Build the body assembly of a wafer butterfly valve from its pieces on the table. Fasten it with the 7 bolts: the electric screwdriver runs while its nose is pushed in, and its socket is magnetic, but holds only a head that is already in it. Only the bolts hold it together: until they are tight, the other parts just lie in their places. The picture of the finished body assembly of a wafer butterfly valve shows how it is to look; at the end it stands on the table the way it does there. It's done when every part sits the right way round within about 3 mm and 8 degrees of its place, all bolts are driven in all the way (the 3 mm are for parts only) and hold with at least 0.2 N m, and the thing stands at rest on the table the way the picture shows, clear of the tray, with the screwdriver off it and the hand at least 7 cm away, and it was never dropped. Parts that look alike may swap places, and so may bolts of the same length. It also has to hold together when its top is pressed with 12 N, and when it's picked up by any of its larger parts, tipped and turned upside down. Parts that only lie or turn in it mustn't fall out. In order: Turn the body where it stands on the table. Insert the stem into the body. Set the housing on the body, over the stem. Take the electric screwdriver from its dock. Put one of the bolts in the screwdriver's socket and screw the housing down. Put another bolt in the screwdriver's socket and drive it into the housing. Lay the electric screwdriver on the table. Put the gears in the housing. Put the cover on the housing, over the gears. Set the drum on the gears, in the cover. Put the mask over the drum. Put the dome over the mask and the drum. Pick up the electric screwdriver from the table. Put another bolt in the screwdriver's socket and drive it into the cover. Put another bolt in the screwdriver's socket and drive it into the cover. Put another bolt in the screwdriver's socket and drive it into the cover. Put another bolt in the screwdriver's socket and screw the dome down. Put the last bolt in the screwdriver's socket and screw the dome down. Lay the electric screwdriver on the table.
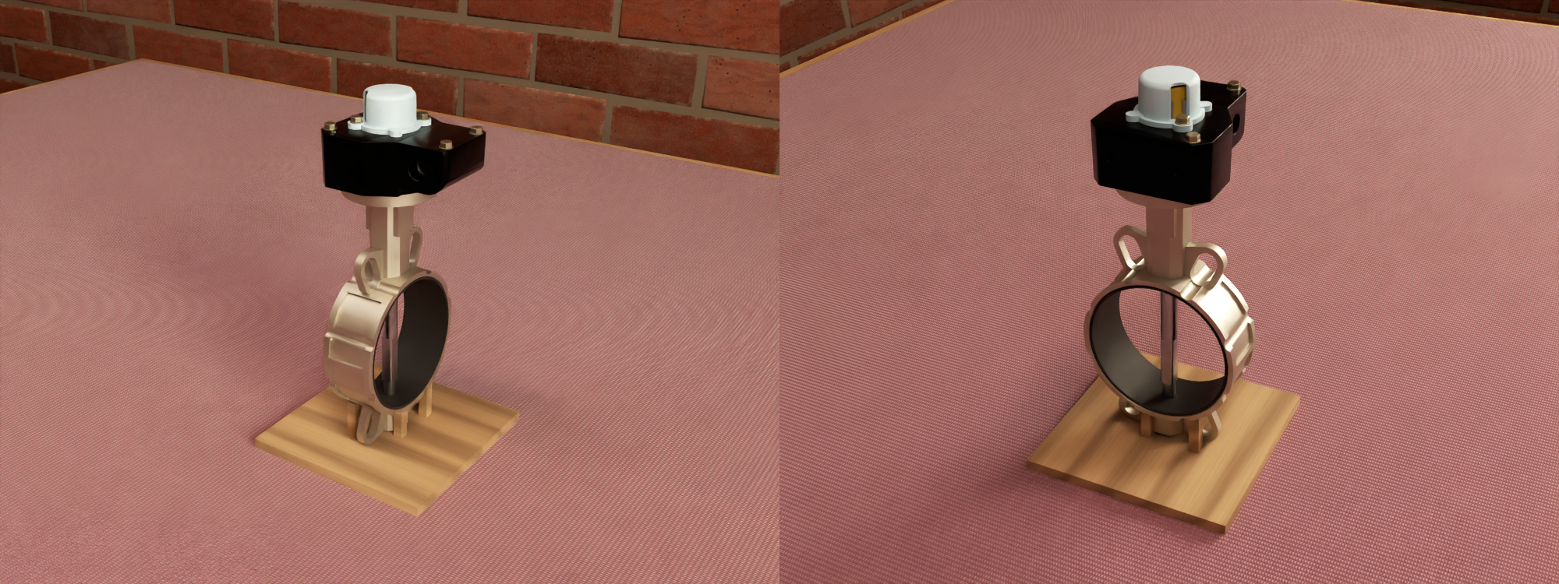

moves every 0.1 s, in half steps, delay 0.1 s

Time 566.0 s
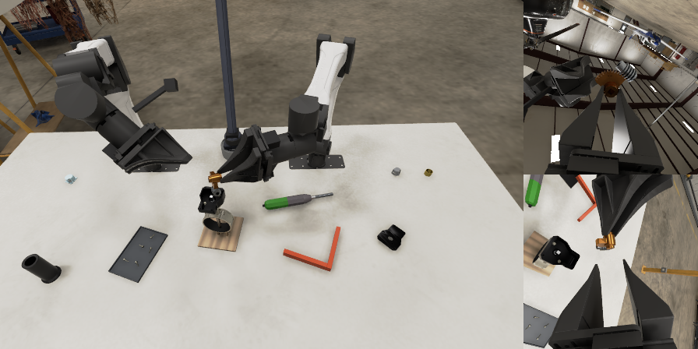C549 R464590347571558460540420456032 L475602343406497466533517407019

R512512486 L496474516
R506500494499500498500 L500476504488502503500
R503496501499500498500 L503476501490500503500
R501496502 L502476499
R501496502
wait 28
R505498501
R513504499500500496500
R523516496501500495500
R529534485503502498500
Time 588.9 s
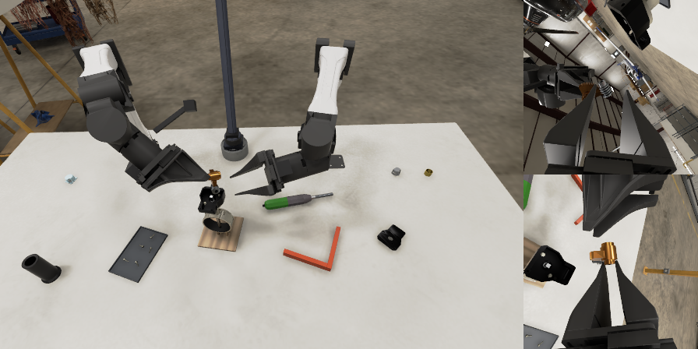C549 R472598343572557460538419455014 L481614345403511477525558423037

L479530512563510500500
L481528511563510500500
R505488504491498501500 L481524511561510501500
R508486509481496504500 L481524511561510501500
R512488512471494510500 L481524511560510499500
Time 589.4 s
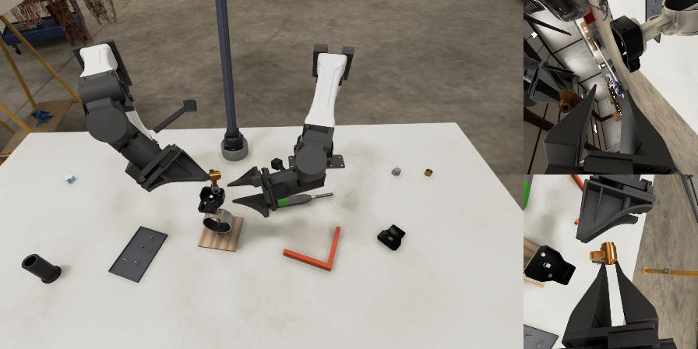C549 R472598343572557460538419455014 L479621345403517484523579444037

R515492517463492515500 L481522511560510499500
R517492520456490519500 L483520510556508499500
R516490519449488524500 L486516511551508500500
R512486516445488526500 L487514510544506499500
R510482513442488528500 L488508507537506499500
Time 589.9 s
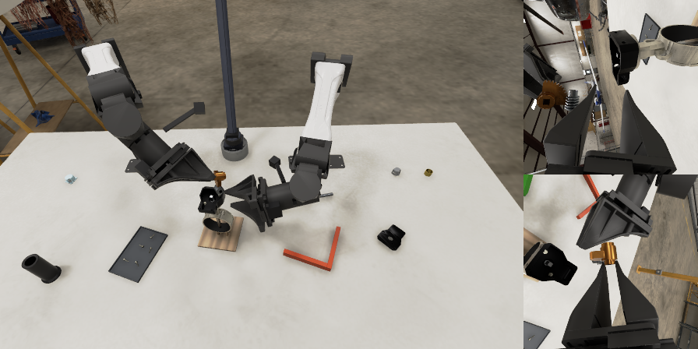C549 R475601345568559456548419466014 L477626345403522492523592469037

R506484510442488528500 L489504504528506500500
R503484510440490529500 L489500504522506501500
R500484507440490529500
R499482505441490530500 L491498505
R496480505441490530500 L493496504508504502500
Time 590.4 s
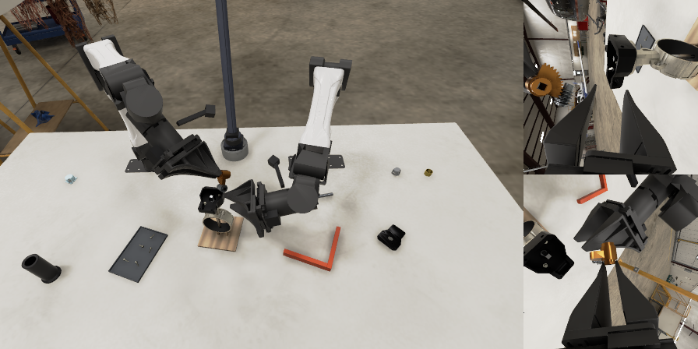C549 R477602349562558447564423490014 L476628345403523496524595482037

R492480502444492531500 L497494502503502501500
R489482502445492533500 L498494501500502500500
R485484502446492535500
R484484500447494536500
R481486500447494536500 L498494501498502501500
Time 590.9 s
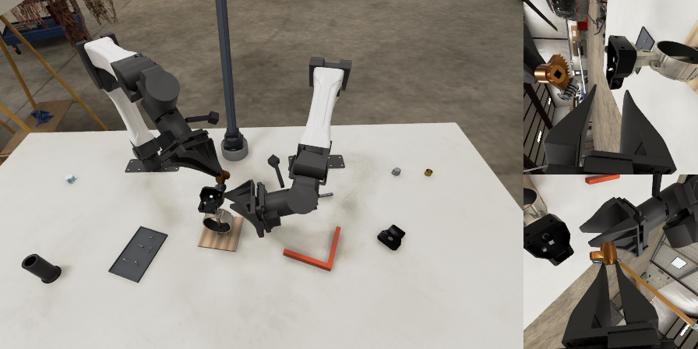C549 R477604351555556438576436511014 L476628346403523496524596483037

R478486499450494537500
R476484498450494537500
R472484496451494539500
R470482497451496539500
R470484497454496539500
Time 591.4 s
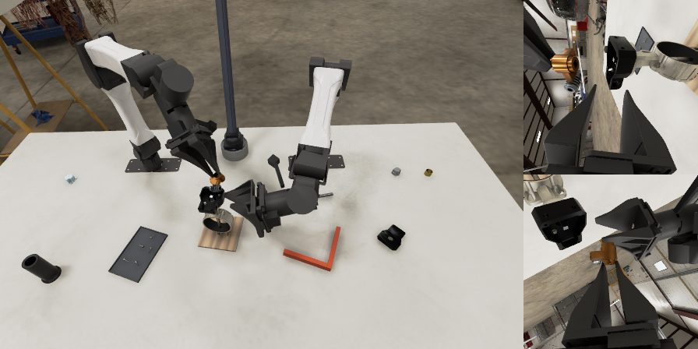C549 R474606353546553428588462528014 L476628346403524496524596484037

R470486497455496538500
R474492495459496536500
R475498494462498530500
R480504493468500521500
R486508492475500513500
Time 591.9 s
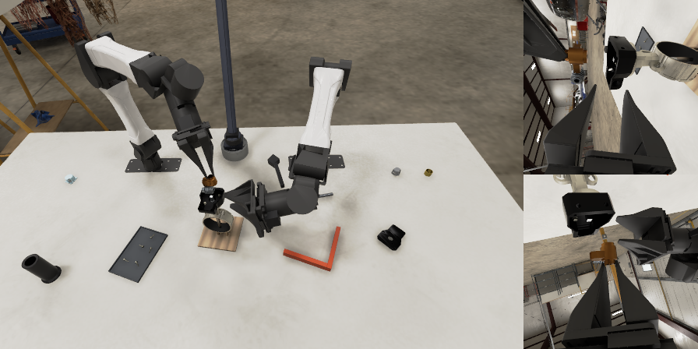C549 R470610354537549421592490537014 L476628346403524496524596484037

R490506492
R497500490
R500492493
R501484495487502494500
R501478495489502493500
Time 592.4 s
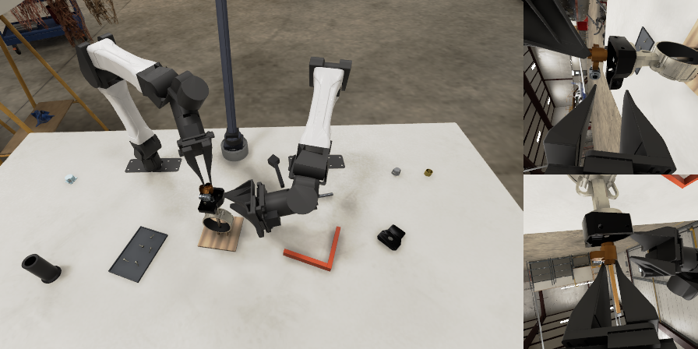C549 R468616354533548419592500538014 L476628346403524496524596484037

R503478493493502492500
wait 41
R503484498497506495500
R504488500497510495500
R503490498497516495500
R505490497497518495500
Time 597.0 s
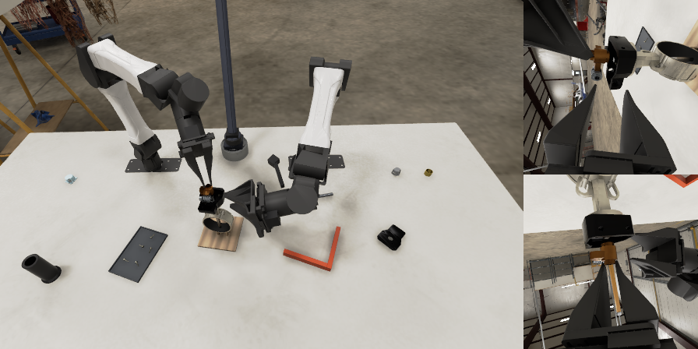C549 R468617354533547418593500537014 L476628346403524496524596484037

R508498493498516492500
R510508489496514493500
R510506489496512493500
R509502492
R508494493
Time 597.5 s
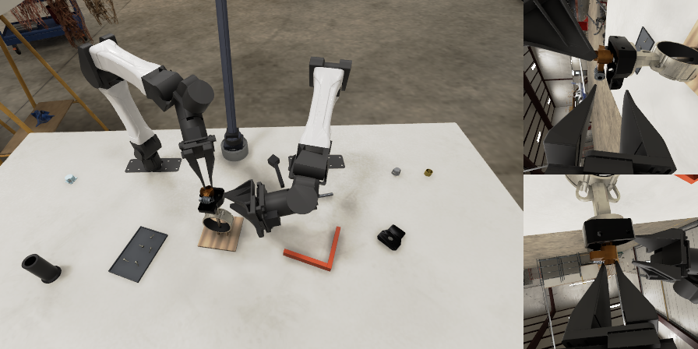C549 R468618354528547417595499532014 L476628346403524496524596484037

R504484495496504493500
R502480496496502493500
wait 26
R503480498495502491500
R502480499494502490500
R498480497492502491500
R494480494492506491500
hold
R497480495492504491500
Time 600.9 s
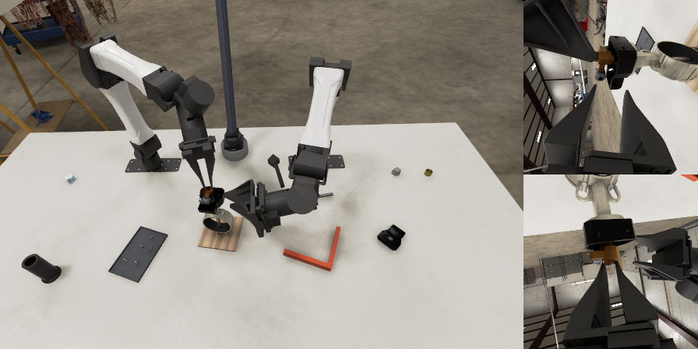C549 R468618353527547416595499530014 L476628346403524496524596484037

R497480495
hold
R497482495
R497482495
R496486498493504492500
R495492499495504496500
R498504497497502499500
